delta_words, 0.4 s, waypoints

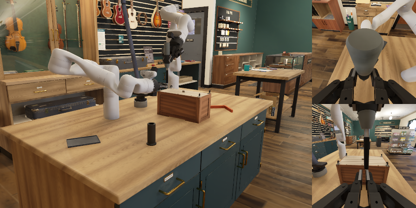R 42 225 1327, 56 12 82, 83 0 -56, 7. L 66 84 1356, -39 64 -66, -85 1 52, 30. Camera 464, 0 24 97, 100 -1 0

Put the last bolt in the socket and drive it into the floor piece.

R left 9 near 13 tipaway 0 open 2 L left 1 up 6 away 9 cw 1 close 30
